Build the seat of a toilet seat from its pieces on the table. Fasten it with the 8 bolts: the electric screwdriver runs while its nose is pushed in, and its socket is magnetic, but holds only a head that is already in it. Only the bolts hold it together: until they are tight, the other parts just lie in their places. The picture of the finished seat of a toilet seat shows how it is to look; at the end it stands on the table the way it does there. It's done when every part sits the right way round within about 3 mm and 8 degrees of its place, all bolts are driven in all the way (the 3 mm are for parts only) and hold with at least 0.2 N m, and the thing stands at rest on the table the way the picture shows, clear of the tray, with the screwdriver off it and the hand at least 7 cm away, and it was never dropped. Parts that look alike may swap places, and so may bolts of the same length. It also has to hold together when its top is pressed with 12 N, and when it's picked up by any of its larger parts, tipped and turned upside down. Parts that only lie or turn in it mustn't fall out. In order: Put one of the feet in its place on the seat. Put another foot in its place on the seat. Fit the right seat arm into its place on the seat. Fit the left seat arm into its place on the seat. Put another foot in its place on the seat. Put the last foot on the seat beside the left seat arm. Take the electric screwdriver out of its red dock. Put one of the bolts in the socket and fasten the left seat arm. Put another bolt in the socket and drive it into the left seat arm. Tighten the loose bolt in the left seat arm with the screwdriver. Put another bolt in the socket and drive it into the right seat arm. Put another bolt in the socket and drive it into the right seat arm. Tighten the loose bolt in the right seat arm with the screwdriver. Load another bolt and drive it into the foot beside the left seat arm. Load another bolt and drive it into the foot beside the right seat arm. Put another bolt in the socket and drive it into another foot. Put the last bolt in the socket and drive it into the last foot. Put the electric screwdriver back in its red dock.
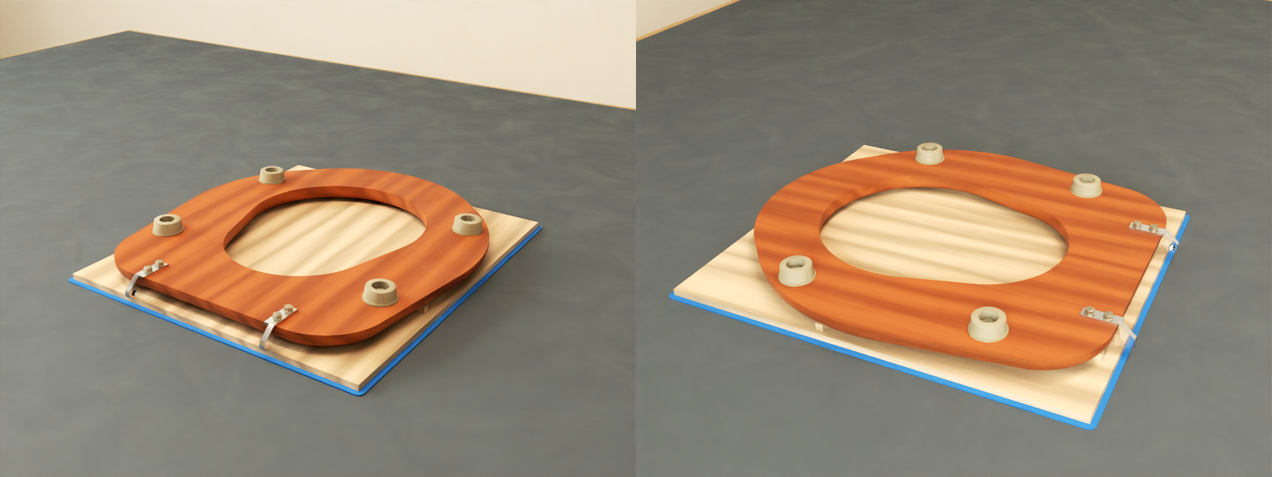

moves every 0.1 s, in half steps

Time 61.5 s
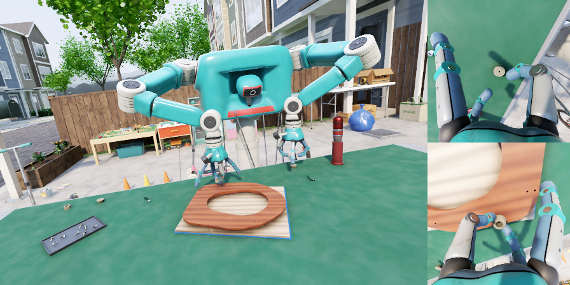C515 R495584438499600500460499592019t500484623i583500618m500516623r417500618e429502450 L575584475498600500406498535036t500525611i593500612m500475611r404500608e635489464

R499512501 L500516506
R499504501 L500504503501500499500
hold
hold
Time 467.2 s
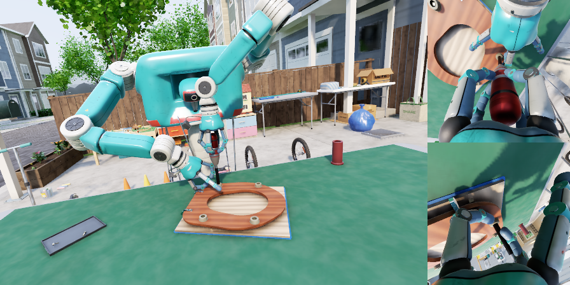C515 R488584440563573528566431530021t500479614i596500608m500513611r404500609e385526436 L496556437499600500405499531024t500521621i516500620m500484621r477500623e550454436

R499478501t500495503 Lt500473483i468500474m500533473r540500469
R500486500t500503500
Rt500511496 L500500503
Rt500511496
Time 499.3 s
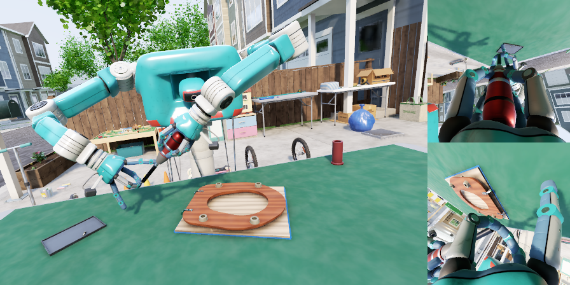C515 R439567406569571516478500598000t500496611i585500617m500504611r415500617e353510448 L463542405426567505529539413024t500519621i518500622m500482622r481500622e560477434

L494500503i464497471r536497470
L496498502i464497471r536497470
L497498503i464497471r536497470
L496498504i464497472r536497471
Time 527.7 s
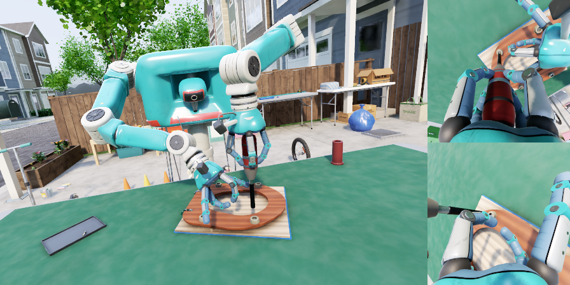C515 R504577381556572459442569543013t500487611i596500608m500513611r404500608e408522429 L518548380502600503400502500024t500519621i518500622m500482622r481500622e557472434

R475496504497492509500 Lm499536470
R452494504496488513500 Lm499536470
R434494509495482520500 Lm499536470
R415494511495476526500 Lm499536470
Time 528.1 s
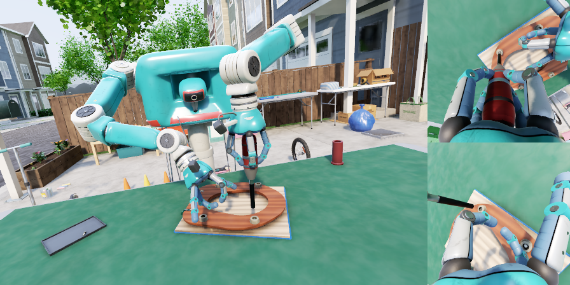C515 R496576381553575461434565537013t500487611i596500608m500513611r404500608e400517427 L518548380502600503400502500024t500519621i518500622m500482622r481500622e557472434

R403494513495472528500e433444484 Lm499536470
R398494512497470530500 Lm499536470
R400492510497468530500t500499500 Lm499536470
R400492510498468528500 Lm499536470
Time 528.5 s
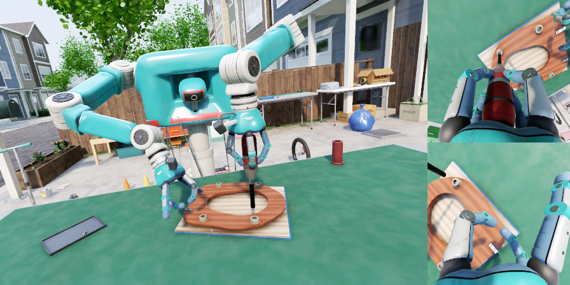C515 R472576384541586469413547515013t500487611i596500608m500513611r404500608e386505424 L518548380502600503400502500024t500519621i518500622m500482622r481500622e557472434

R398492512499468527500 Lm499536470
R398492512499466527500 Lm499536470
R400492510501466525500 Lm499536470
R398492512502466524500 Lm499536470
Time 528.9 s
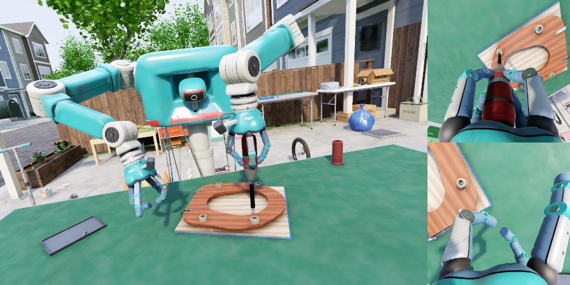C515 R449575386530593478405529491013t500486611i596500608m500513611r404500608e373495426 L518548380502600503400502500024t500519621i518500622m500482622r481500622e557472434

R397494513502466524500 Lm499536470
R396498509505464524500e461462518 Lm499536470
R398502509506464522500 Lm499536470
R400506507505464521500 Lm499536470
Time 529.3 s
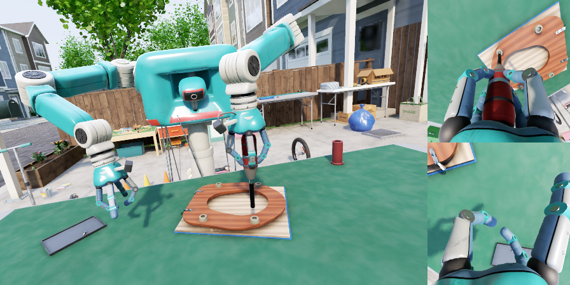C515 R426575389518598487407513467013t500486611i596500608m500513611r404500608e364487431 L518547379502600503400502500024t500519621i518500622m500482622r481500622e557472434

R400510507508464521500 Lm499536470
R401514509508464521500 Lm499536470
R407520511508466518500 Lm499536470
R418526511507472512500 Lm499536470
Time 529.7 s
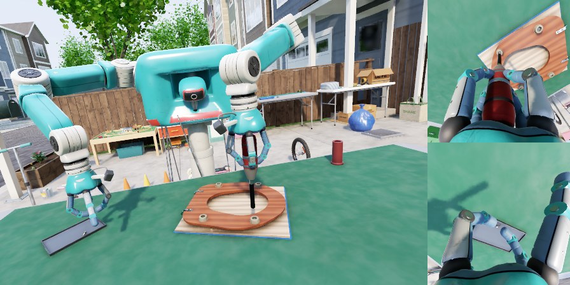C515 R407578390506600495416503446013t500486611i596500608m500513611r404500608e358485435 L518548380502600503400502500024t500519621i518500622m500482622r481500622e557472434

R435528508505480510500 Lm499536470
R459524506504488507500 Lm499536470
R479518505502494504500 Lm499536470
R492508503 Lm499536470
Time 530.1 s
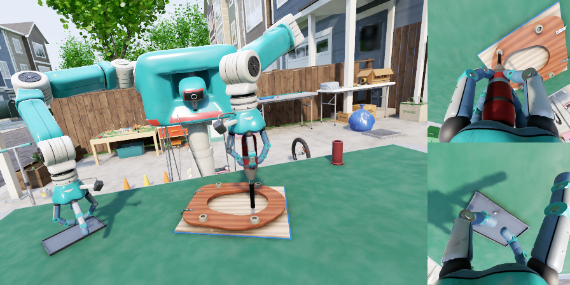C515 R394585392500600500424500435013t500486611i596500608m500513611r404500608e357487437 L518548380502600503400502500024t500519621i518500622m500482622r481500622e557472434

Lm499536470
Lm499536470
Lm499536470
Lm499536470
Lm499536470
Lm499536470
Lm499536470
Lm499536470
R499498501 Lm499536470
R500504503 Lm499536470
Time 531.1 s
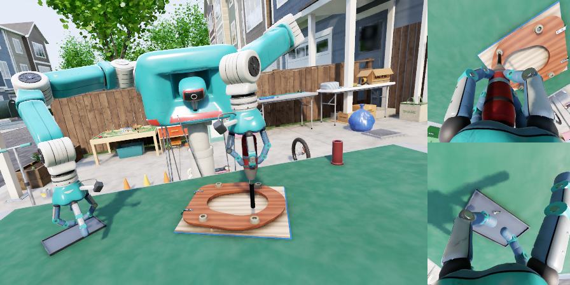C515 R394585392500600499424500435013t500486611i596500608m500513611r404500608e356488437 L518548380502600503400502500024t500519621i518500622m500482622r481500622e557472434

R500510503 Lm499536470
R500520503 Lm499536470
R501528501 Lm499536470
R500530500 Lm499536470
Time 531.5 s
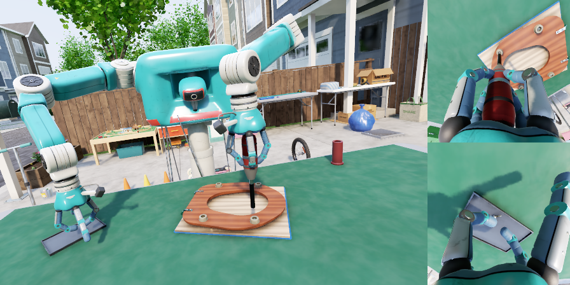C515 R394590392500600499424500435013t500486611i596500608m500513611r404500608e358491436 L518548380502600503400502500024t500519621i518500622m500482622r481500622e557472434

R501528501 Lm499536470
R500522503 Lm499536470
R500514503 Lm499536470
R500506503 Lm499536470
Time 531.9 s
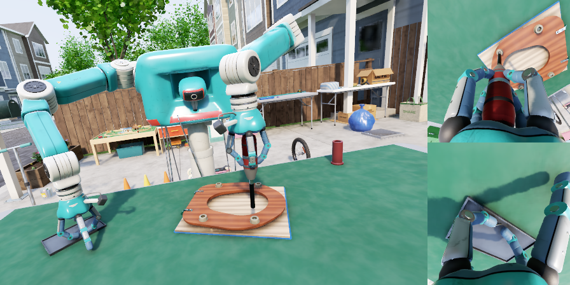C515 R394596392500600499424500435013t500486611i596500608m500513611r404500608e360495436 L518548380502600503400502500024t500519621i518500622m500482622r481500622e557472434

R499504504 Lm499536470
Rm500501500 Lm499536470
Lm499536470
Rt500503501m500497501 Lm499536470
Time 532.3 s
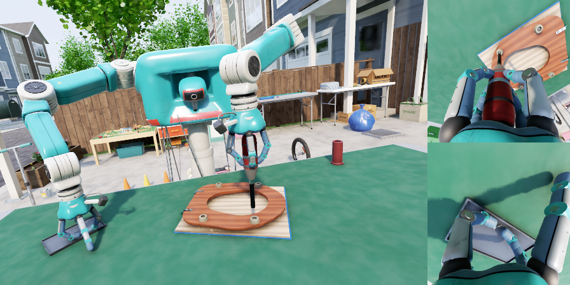C515 R394596392500600499424500435013t500487610i596500608m500513610r404500608e360495436 L518548380502600503400502500024t500519621i518500622m500482622r481500622e557472434

Rt500504501m500496501 Lm499536470
Rt500504501 Lm499536470
Rt500504500m500496500 Lm499536470
Rt500504501m500496501 Lm499536470
